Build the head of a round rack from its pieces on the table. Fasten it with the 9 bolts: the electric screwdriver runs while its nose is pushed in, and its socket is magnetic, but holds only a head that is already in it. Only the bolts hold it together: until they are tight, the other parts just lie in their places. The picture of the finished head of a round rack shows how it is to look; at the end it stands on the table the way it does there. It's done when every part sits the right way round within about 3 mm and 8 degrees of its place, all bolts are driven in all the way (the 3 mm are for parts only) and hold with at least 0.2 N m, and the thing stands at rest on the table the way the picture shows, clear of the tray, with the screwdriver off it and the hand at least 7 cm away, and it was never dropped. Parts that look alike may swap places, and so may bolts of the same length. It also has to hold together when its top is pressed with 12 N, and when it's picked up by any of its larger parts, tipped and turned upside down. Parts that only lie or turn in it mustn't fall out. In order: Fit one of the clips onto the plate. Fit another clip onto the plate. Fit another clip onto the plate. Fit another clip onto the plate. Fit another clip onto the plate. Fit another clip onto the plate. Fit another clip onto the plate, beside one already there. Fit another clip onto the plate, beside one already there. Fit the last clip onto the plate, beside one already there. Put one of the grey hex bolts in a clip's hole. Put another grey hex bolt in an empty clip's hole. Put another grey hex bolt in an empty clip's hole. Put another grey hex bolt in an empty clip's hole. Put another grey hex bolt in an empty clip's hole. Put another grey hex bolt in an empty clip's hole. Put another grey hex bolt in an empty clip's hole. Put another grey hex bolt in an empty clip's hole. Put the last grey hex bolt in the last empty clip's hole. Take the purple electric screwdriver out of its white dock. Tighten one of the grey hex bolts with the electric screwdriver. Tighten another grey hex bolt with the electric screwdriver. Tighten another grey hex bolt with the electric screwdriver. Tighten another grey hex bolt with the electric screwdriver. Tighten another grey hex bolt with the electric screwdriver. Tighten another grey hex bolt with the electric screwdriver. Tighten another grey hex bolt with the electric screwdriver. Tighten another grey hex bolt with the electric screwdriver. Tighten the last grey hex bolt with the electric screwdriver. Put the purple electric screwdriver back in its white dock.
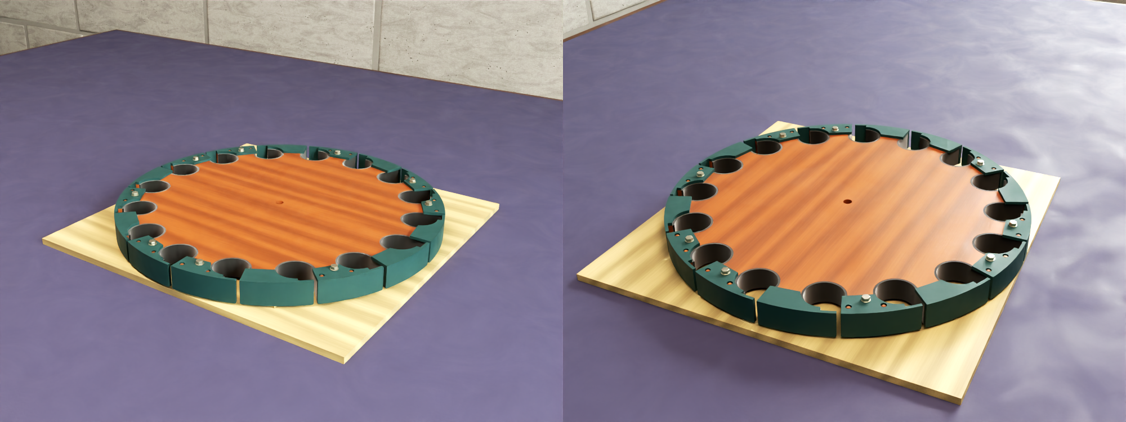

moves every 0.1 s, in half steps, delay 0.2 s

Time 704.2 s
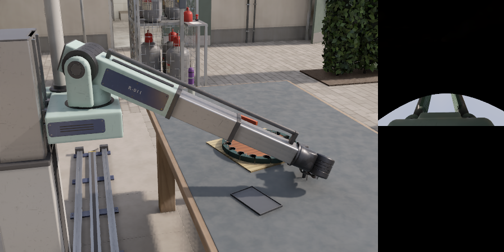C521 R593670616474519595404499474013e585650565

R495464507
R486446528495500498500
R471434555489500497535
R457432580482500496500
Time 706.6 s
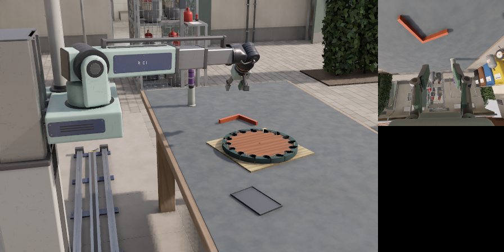C521 R547629706484580558403497477048e533581664

R431466615476500493500
R432466617476502493500
R435468618476502493500
R438470621474502494500
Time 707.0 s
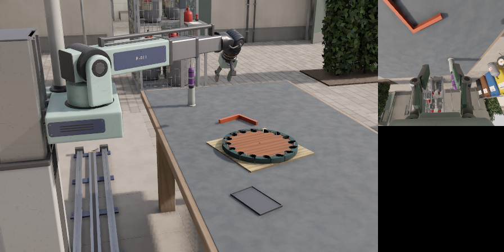C521 R536624726487588546403498477048e522573687

R439472622474500494500
R438476623474500494500
R437478621474500494500
R435484618474502494500
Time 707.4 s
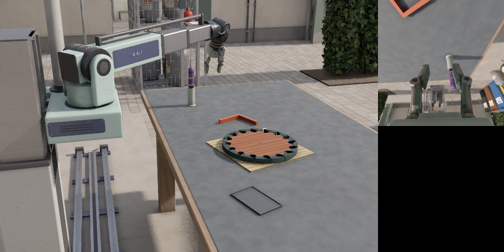C521 R526619745491594532402498479048e513566712

R434488616474502494500
R435488618473502492500
R438488621473500492500
R441496617476500493500
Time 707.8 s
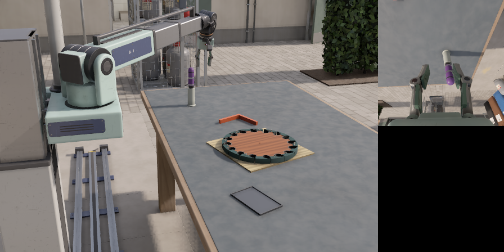C521 R516616765495598518402498480048e503562738

R442506607478500494500
R452526583484500495500
R470540558
R487540530
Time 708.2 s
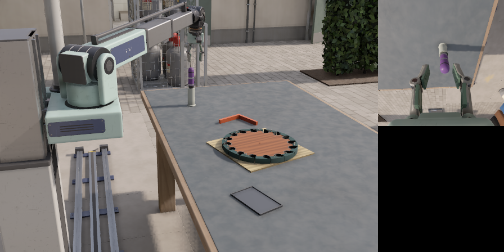C521 R506616784499600503402500480048e494561762

hold
hold
hold
R500500500
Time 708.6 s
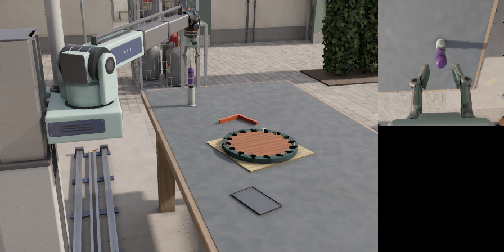C521 R503621789500600500402500480048e492566767

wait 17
R500504500
R499518503
R500532504
R500546504
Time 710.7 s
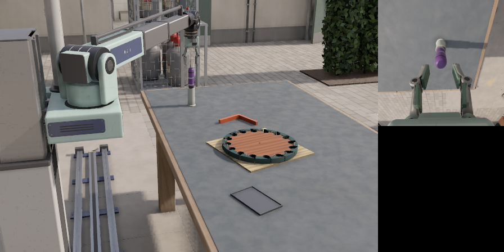C521 R503622789500600501402500480048e492566767

R499554503
R500558500
R500558500
R500558500
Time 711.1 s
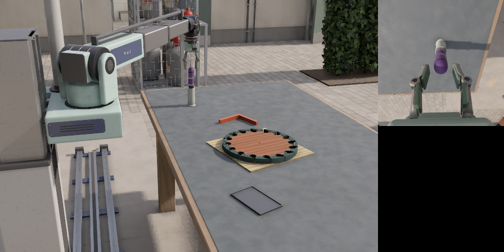C521 R503630790500600501402500480048e492574768

R500556500
R500546500
R500532500500500500460
R500518500500500500460
